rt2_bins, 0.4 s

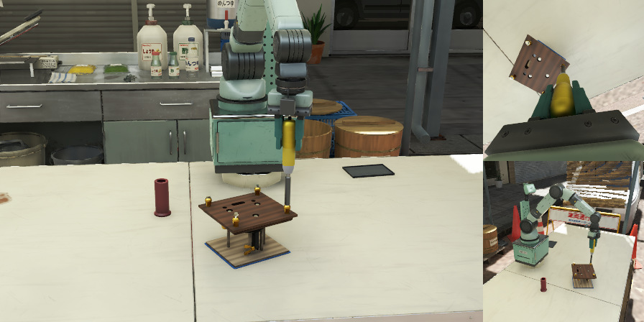R 522 27 282, 1 0 -100, 33 94 0, 34. Camera 1838 -210 707, -94 9 -33, 9 100 1

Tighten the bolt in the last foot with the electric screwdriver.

0 129 128 135 128 128 128 255
